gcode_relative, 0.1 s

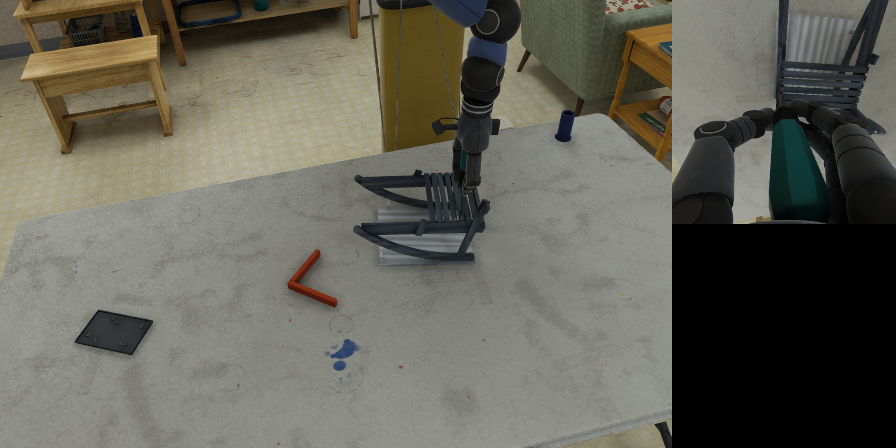R 922 -261 248, -5 -2 -100, -97 25 5, 18, tips 0 -23 176, 15 17 178, -15 18 178. Base. Camera 1865 -703 1038, -74 11 -66, 21 97 -7

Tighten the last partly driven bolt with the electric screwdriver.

G91 G1 X0.2 Y-0.2 Z-2.9 A0.0 B0.0 C0.0 S2.2
